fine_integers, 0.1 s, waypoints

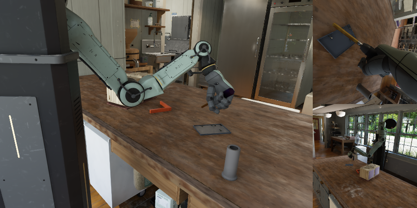R 152 -581 128, -61 22 -76, 12 -92 -36, 0, tips 44 76 123, 27 50 77, 7 48 77, -14 45 71. Base. Camera -622 -312 425, 95 -3 -32, -3 -100 2
15166,-58127,12768,-26666,-3263,8766,0,4421,7603,12346,2717,4954,7743,690,4849,7735,-1358,4532,7074,0,0,0

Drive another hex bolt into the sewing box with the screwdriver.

10382,-59042,9501,-26090,-1026,7120,0,4320,7916,12100,2813,5650,6961,657,5340,7230,-1258,4732,6874,-1,3,0
